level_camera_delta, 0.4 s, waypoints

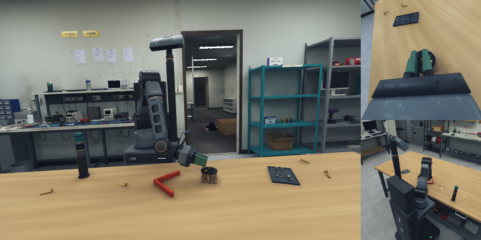R 87 287 703, 93 30 -23, -24 1 -97, 11. Base. Camera 369, -1 15 99, 100 4 0

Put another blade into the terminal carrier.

R500510500500500500497 B500500500
